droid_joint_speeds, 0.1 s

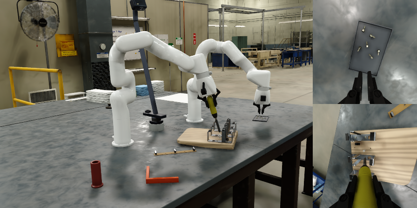R joints 19 -2 28 125 -8 42 117, 418 34 221, 25 12 -96, -87 -42 -28, 33. L joints -57 15 22 126 -16 44 99, 429 612 76, -9 5 -99, 83 55 -5, 11. Camera 1361 -1286 538, -71 68 -19, 69 72 -4

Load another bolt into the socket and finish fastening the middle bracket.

[0.00, 0.00, 0.00, 0.00, 0.00, 0.00, 0.00, 1.00, 0.03, 0.14, -0.23, -0.15, 0.21, -0.05, 0.77, 0.88]
